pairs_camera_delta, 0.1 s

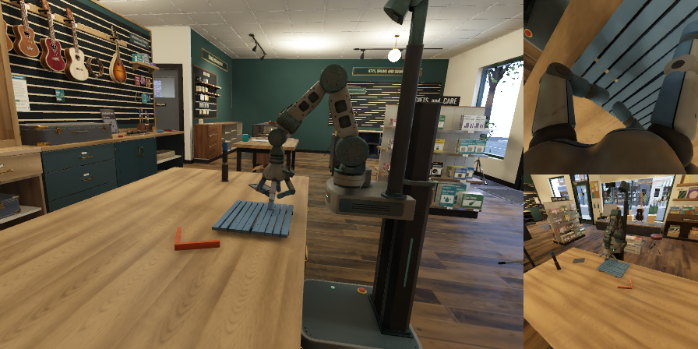R 54 109 1132, -3 98 21, -98 -7 17, 14, tips 0 -16 127, 124 0 138, 0 17 127, -124 0 138. Base. Camera 398, 4 -98 -21

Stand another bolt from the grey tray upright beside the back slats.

position x=-1 y=-1 z=+7 rotation rx=+0.0 ry=-1.0 rz=-0.2 thumb thumb_x=+0 thumb_y=+0 thumb_z=+0 index index_x=+0 index_y=+0 index_z=+0 middle middle_x=+0 middle_y=+0 middle_z=+0 ring ring_x=+0 ring_y=+0 ring_z=+0 | base forward=+0 left=+0 turn_left=+0.0
